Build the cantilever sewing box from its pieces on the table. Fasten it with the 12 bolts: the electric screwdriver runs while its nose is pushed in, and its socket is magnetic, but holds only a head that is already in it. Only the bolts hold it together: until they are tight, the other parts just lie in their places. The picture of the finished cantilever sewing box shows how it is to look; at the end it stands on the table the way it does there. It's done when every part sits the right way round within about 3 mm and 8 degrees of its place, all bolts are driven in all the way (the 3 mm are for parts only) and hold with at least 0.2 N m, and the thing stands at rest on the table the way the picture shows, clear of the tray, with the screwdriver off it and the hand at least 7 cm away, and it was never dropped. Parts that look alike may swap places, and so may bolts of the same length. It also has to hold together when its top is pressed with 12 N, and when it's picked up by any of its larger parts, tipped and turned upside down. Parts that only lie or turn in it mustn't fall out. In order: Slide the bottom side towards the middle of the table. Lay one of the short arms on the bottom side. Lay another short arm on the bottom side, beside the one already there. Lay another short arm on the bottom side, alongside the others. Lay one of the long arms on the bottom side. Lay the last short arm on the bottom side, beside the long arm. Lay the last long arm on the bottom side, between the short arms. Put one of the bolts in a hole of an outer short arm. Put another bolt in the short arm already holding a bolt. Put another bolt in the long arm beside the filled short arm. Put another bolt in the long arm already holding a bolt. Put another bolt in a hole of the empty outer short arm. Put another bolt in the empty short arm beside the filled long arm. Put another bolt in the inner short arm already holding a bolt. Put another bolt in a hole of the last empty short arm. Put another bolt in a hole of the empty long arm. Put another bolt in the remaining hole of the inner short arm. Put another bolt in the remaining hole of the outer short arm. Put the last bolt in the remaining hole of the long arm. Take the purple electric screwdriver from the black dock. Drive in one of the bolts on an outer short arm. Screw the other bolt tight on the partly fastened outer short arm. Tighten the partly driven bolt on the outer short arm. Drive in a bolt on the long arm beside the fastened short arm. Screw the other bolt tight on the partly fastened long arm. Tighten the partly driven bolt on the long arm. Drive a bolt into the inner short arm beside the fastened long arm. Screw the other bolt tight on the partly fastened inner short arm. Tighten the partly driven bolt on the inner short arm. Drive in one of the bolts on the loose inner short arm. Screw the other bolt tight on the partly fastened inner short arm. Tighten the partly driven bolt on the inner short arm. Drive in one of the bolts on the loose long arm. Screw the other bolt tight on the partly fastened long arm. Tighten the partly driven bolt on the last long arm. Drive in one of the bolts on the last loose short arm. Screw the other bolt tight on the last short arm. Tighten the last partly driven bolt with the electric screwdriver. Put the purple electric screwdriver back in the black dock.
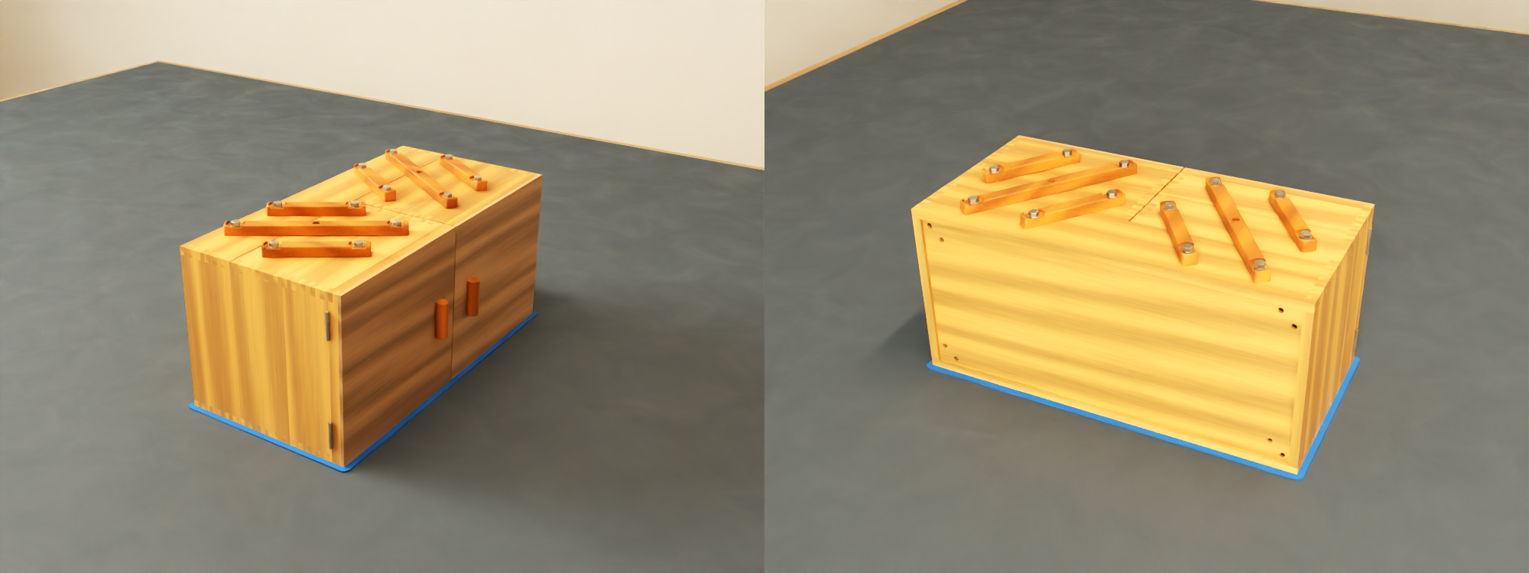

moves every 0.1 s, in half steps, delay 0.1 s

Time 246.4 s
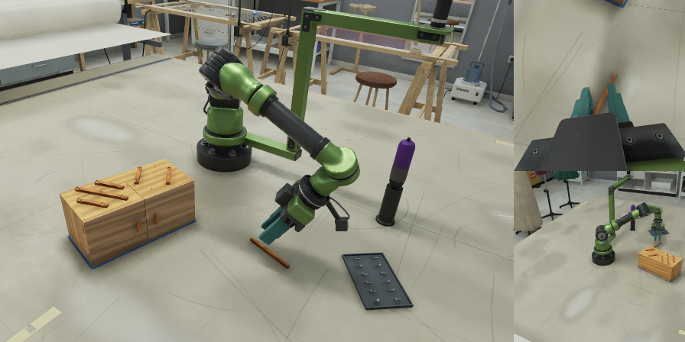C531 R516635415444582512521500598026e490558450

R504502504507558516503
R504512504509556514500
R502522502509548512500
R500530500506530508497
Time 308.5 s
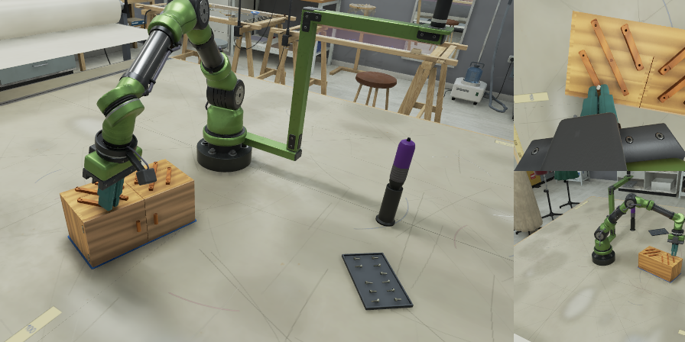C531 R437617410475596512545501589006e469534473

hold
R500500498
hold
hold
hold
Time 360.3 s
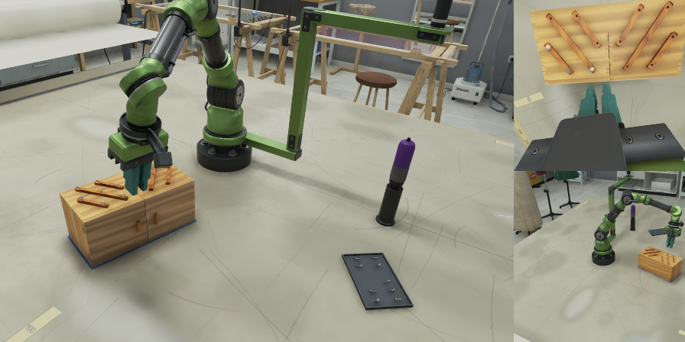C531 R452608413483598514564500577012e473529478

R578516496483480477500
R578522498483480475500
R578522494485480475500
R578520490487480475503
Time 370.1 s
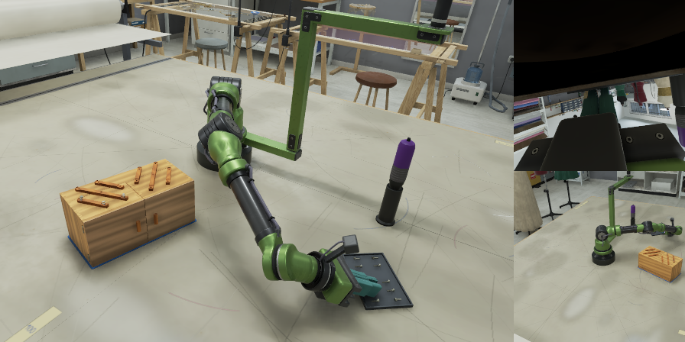C531 R571644390586545522475500597006e489590442

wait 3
R498500500
R494486502498502502500
R486470505498506504500
R466458506498512508500
R444458509499520514500
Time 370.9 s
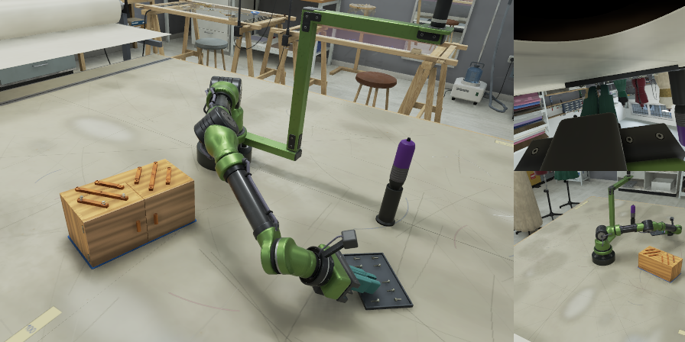C531 R570641390586546520477501597006e486585442

R429466514499526518500
R421474520499528520500e428404544
R421480520499530520500
R423484520501530520500
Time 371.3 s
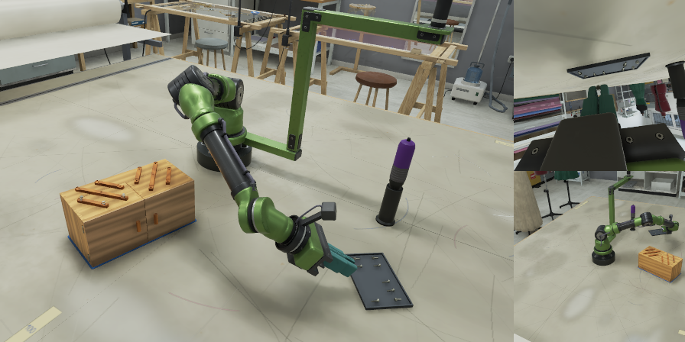C531 R555633393582557504495500600006e471565449

R423486518503528522500
R423484518503528522500
R425482518503528520500
R425482520505530520500
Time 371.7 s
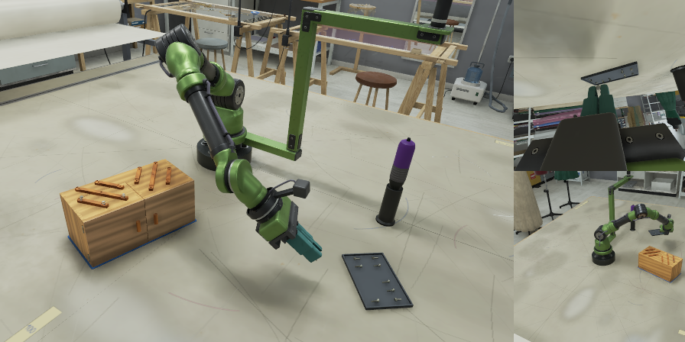C531 R539630397571569487517500598006e465548460

R423482520507530520500
R423482520509530520500
R425480518509528520500
R427480516509528520500
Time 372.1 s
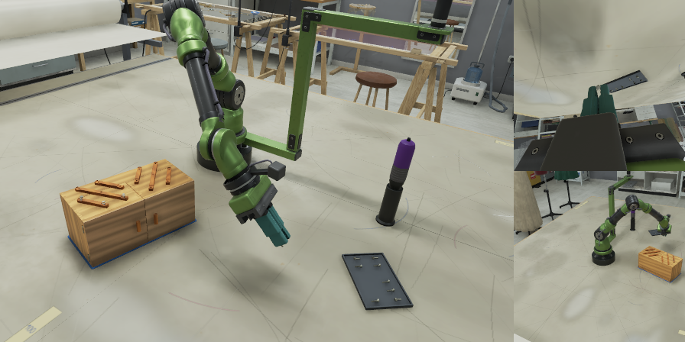C531 R522626401557579476539500592006e467534473

R425480516511530517500
R425482516511530517500
R427482516513530517500
R427480516513530517500
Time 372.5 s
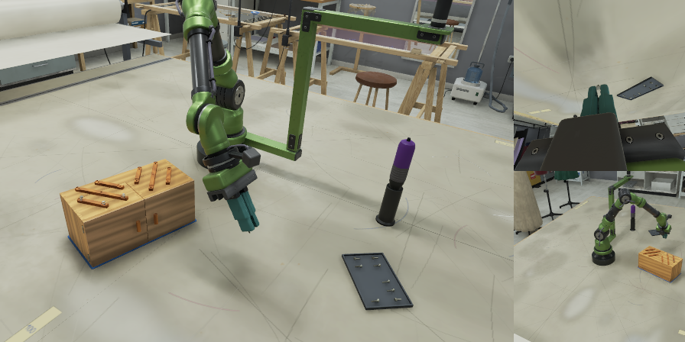C531 R506622404540587471558500581006e473526483

R425478514515530515500
R423476514515528515500
R421478514517528515500
R419482514517530513500
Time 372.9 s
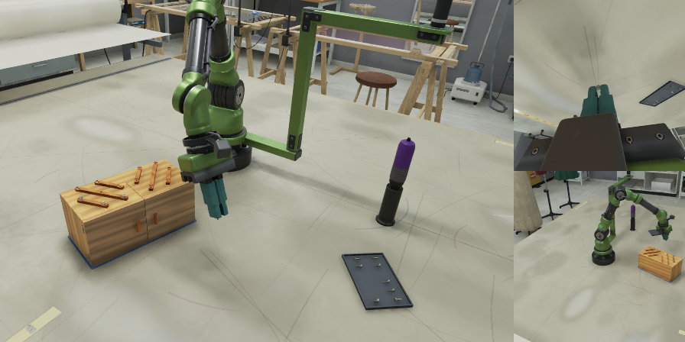C531 R490617408523594474574500567006e478523489

R419484514517530511500
R419482514519530511500
R419482514519530511500
R419482512518530509500e483508487
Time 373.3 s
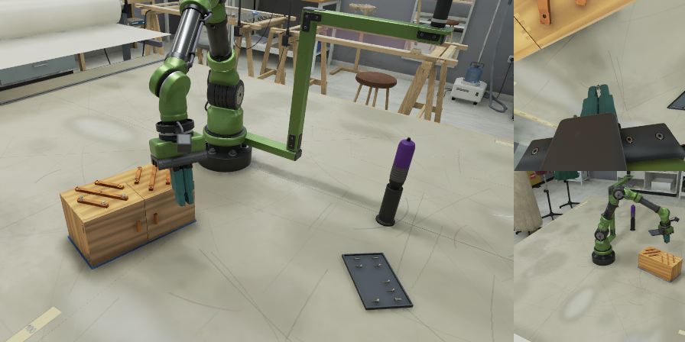C531 R473613411510598482587500549006e478522490

R418484510518530509500
R420486510520530507500
R421488514520530505500
R417484516520530505500
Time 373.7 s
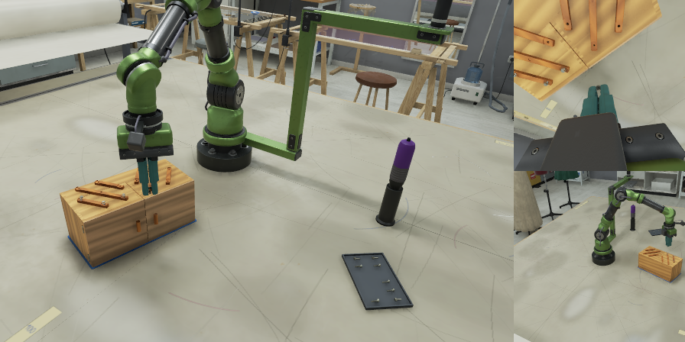C531 R455609413502600495596500528006e474525486

R415480514520530505500
R417478514520528503500
R419480516520528501500
R423482518520530501500
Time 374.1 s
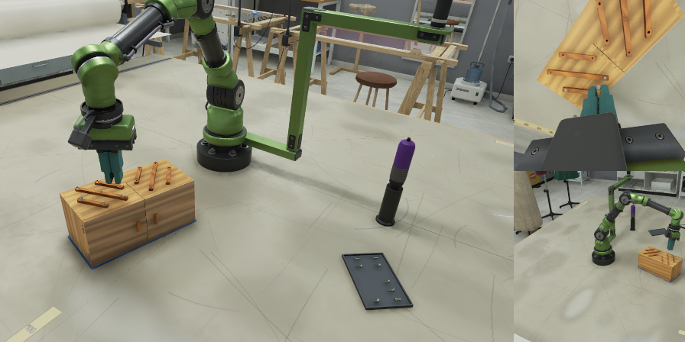C531 R437605416500599510600500506006e469529479

R425492516520530499500
R429504514518528497500
R448520509514520497500
R472530505508510500500
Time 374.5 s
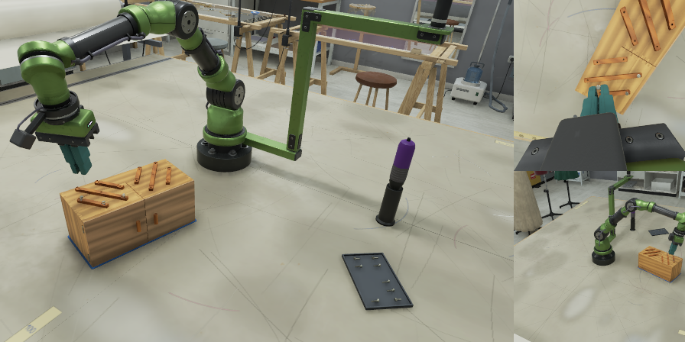C531 R421603420504597524599499484006e461539471

R490524503
hold
R500502500500500500500
hold
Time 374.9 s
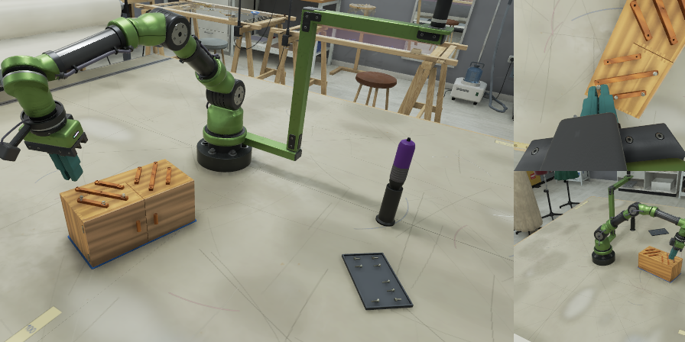C531 R417608421506596527598500480006e458543468

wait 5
R500502498
R500508498
R500510498
R500510498
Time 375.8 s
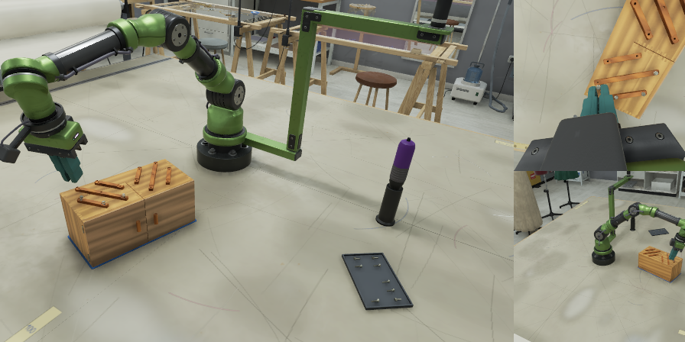C531 R417609420506596527598500480006e458543468

R498510498
R498510500
R500510500
R500512500
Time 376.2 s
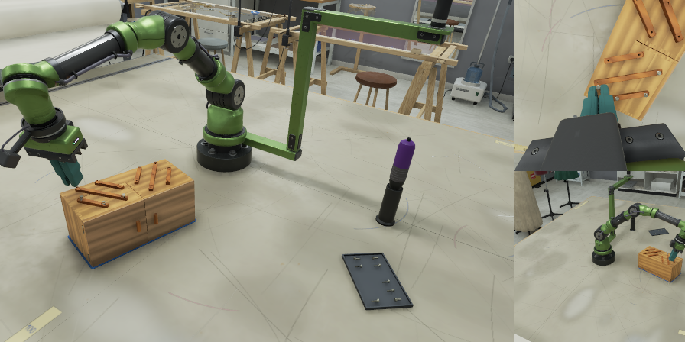C531 R417611420506596527598500480006e458544467

R500512500
R500510500
R500510500
R498508500
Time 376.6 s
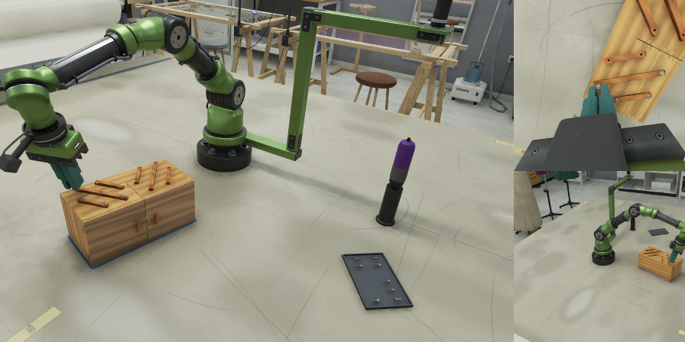C531 R417613420506596527598500480006e458544467

R498506502
R498504502
hold
R500502500
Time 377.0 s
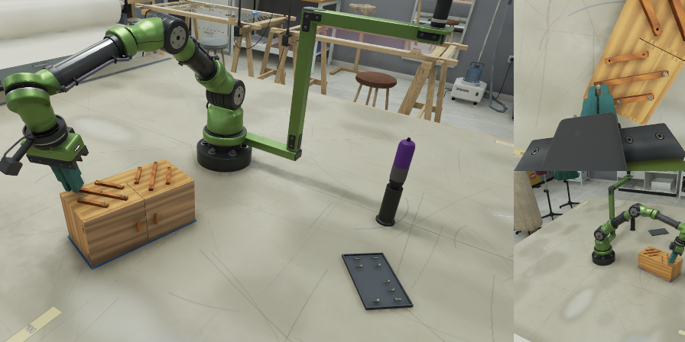C531 R417615420506596527598500480006e457544467

R500502502
R500504502
hold
R500502500
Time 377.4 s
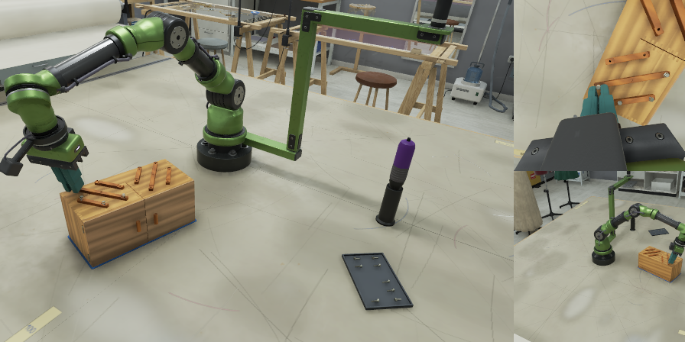C531 R417615421506596527598500480006e457544467

R500502500
R500504498
hold
R500502502
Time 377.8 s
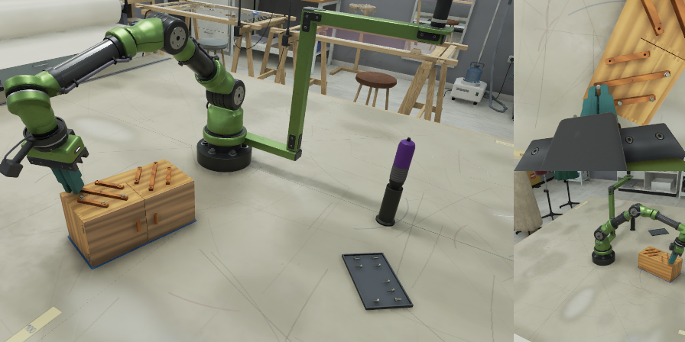C531 R417616421506596528598500480006e457545467

hold
R502500502
R502500500
R502498498
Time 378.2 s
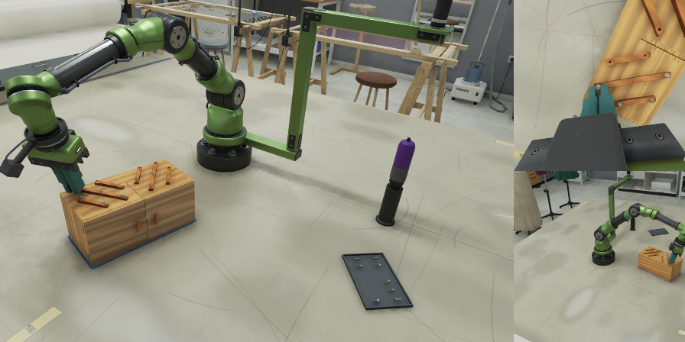C531 R417616421506596527598500480006e457544467

R502498496
R500500496
R500502498
hold
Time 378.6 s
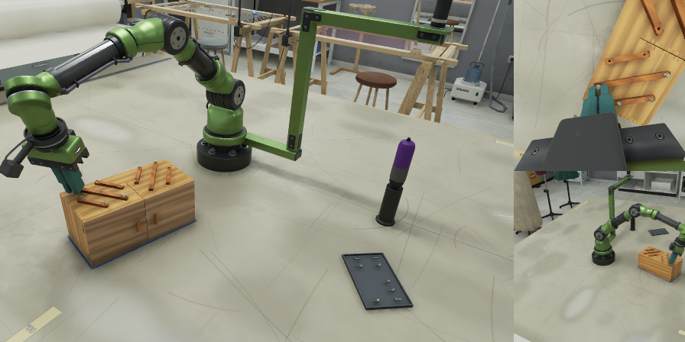C531 R417616420506596528598500480006e457545467

R500502500
R500504500
hold
R500502500
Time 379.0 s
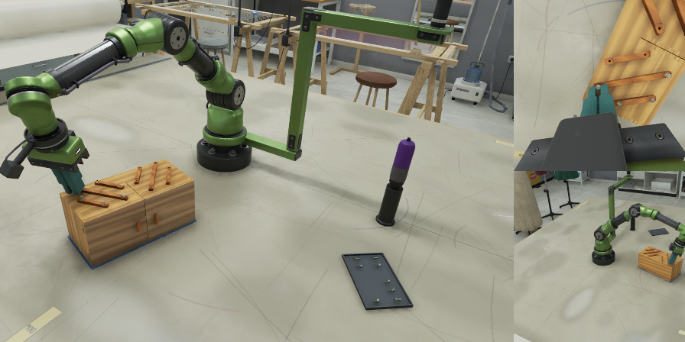C531 R417616421506596527598500480006e457545467

R500502500
hold
R500502500
R500502500
R500502500
